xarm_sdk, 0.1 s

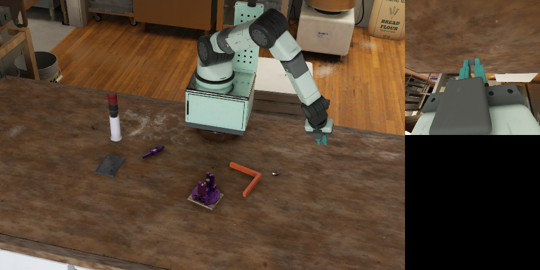R 133 431 121, -37 26 -89, -15 -96 -22, 13. Camera 1693 292 1228, -79 -17 -59, -23 97 3
arm.set_servo_cartesian([133.1, 430.6, 121.2, -166.0, 23.5, -2.9])
arm.set_gripper_position(119)

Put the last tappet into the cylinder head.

arm.set_servo_cartesian([164.1, 393.1, 139.1, -163.0, 18.4, -4.7])
arm.set_gripper_position(2)
